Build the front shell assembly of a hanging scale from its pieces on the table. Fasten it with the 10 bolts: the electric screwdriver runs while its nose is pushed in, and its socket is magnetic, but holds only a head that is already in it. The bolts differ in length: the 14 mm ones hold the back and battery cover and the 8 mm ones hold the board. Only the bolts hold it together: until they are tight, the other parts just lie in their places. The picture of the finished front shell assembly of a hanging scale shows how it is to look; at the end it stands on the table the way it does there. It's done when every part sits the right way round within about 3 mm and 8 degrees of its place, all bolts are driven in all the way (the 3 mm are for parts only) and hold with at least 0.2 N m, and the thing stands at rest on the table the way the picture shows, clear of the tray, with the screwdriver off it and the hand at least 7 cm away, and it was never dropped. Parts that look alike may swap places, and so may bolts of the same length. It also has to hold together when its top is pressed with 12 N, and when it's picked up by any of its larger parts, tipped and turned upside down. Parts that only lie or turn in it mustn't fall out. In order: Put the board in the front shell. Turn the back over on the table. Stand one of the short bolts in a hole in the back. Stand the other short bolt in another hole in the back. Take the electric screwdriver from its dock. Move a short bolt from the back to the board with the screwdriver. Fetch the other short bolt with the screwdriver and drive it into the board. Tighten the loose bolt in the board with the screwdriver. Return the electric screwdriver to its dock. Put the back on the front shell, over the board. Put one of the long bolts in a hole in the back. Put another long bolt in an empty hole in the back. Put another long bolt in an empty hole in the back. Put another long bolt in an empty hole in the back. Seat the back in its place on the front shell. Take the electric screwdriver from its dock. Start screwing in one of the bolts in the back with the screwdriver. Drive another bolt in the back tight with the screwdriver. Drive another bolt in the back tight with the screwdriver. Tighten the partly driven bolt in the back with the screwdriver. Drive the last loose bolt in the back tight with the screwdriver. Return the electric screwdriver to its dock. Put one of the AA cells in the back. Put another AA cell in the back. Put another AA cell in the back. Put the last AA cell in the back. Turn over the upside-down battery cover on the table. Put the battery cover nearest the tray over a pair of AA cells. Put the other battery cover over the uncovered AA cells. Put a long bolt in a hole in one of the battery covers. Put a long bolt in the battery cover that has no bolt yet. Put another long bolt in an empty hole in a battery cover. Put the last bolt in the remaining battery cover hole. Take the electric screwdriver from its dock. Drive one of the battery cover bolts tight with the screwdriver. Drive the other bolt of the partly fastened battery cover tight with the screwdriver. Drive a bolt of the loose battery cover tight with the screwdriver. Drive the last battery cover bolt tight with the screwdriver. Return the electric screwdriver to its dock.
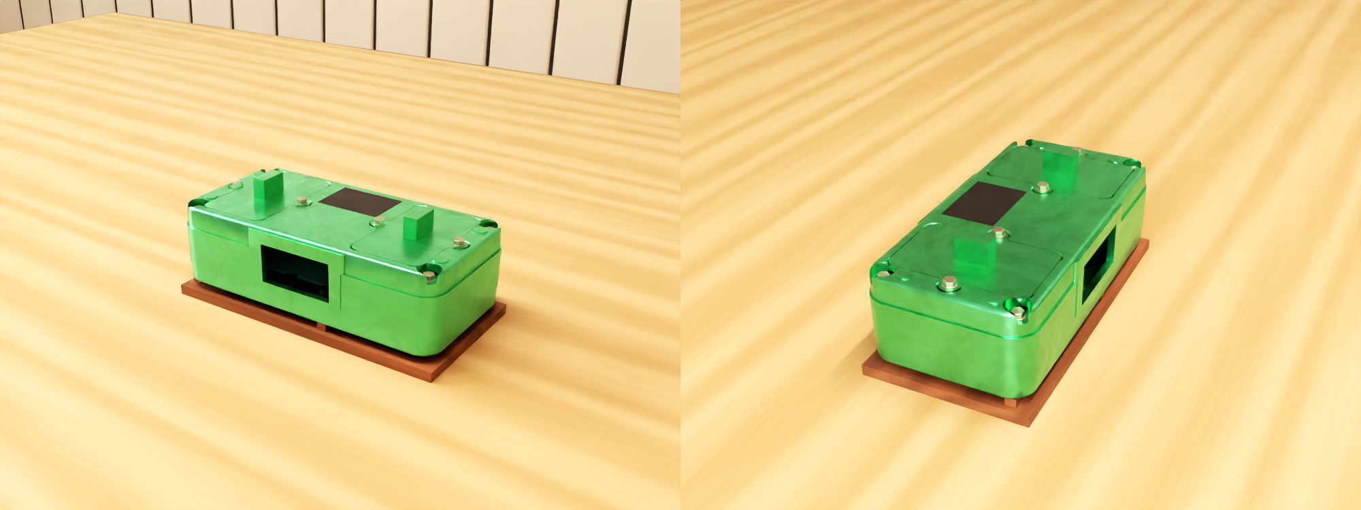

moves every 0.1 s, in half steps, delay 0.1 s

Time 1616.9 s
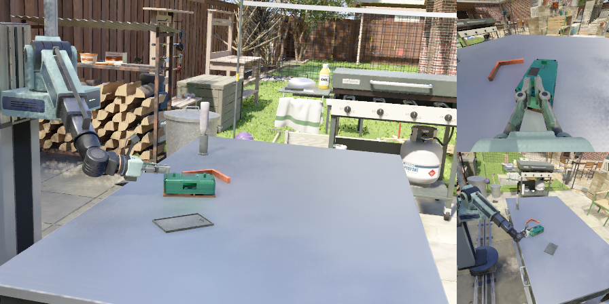C513 R453621684589516543543505410006e392600678

R501504498
R501504498
R501504498
R500504500
R500506500
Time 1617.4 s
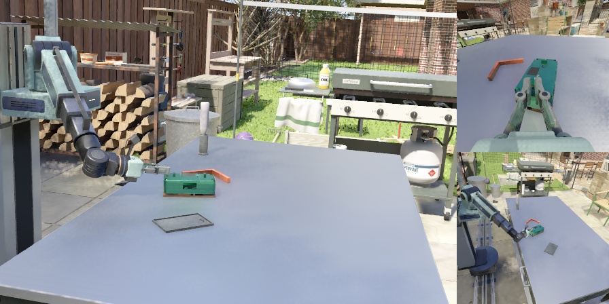C513 R454621684589516543543505410006e392601678

hold
R500500500
hold
hold
hold
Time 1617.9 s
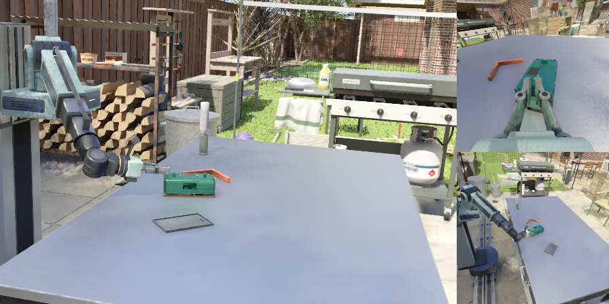C513 R454621684589516543543505410006e392601678

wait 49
R500498500
R499496502
hold
R499498502
R499502502
